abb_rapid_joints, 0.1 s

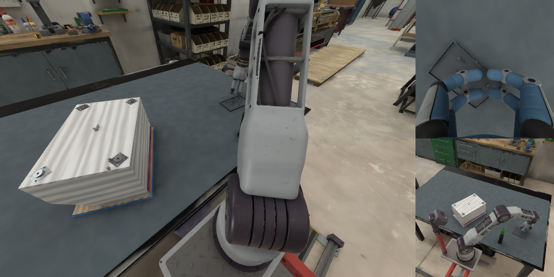R joints 48 39 82 7 59 1, 773 -454 37, 9 7 -99, 61 -79 0, 6, tips 18 -11 131, 18 11 131, -18 11 130, -18 -11 130. Torso joints 217. Base. Camera 311 137 431, 53 -45 -72, -65 -76 0
MoveAbsJ [47.5,38.6,82.2,7.3,59.1,0.9], vmax, fine, tool0;
g_MoveTo 6.2;
Set_thumb [18.4,-10.7,130.6];
Set_index [18.4,11.5,130.7];
Set_middle [-18.4,11.4,130.4];
Set_ring [-18.4,-10.9,130.3];
Set_torso [217.4];
Set_base [0.0,0.0,0.0];

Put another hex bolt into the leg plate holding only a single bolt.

MoveAbsJ [47.5,38.5,82.3,7.2,59.0,1.0], vmax, fine, tool0;
Set_index [18.4,12.0,130.7];
Set_middle [-18.4,11.3,130.5];
Set_ring [-18.4,-10.8,130.3];
Set_base [-0.4,-5.7,0.0];
